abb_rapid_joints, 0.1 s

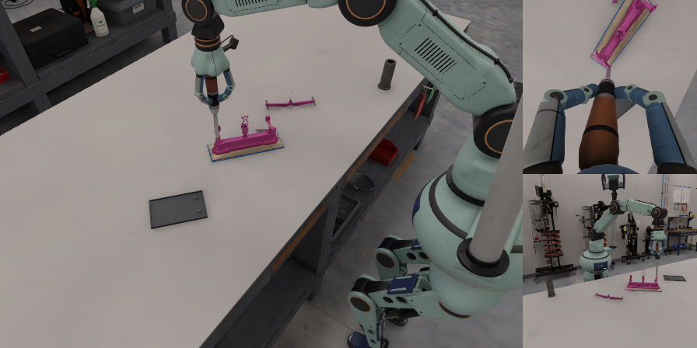R joints -17 42 57 -4 72 -131, 603 182 228, 2 -1 -100, -86 51 -2, 22, tips 0 -26 145, 14 6 143, -14 7 143. Torso joints 253. Base. Camera -13 787 836, 42 -55 -73, -80 -60 -1
MoveAbsJ [-17.3,41.8,56.9,-4.0,71.7,-131.1], vmax, fine, tool0;
g_MoveTo 21.8;
Set_thumb [0.0,-26.0,145.3];
Set_index [14.0,6.5,143.2];
Set_middle [-13.8,6.7,143.4];
Set_torso [253.0];
Set_base [0.0,0.0,0.0];

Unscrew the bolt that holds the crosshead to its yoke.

MoveAbsJ [-17.4,41.5,56.1,-4.2,72.8,-131.1], vmax, fine, tool0;
g_MoveTo 7.3;
Set_thumb [1.0,4.1,128.2];
Set_index [-9.9,-13.5,122.3];
Set_middle [7.1,-10.4,125.5];
